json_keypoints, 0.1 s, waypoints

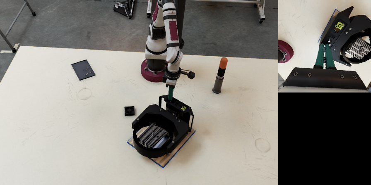R 330 80 162, 0 0 -100, 98 -18 0, 5. Camera 1338 30 1267, -68 -6 -73, -9 100 0
{"arm": {"points": [330.7, 80.6, 281.6, 318.3, 82.7, 161.6, 342.4, 78.3, 161.5]}}

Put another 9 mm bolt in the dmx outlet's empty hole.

{"arm": {"points": [330.7, 80.3, 279.1, 323.3, 87.3, 159.1, 337.6, 73.3, 159.0]}}
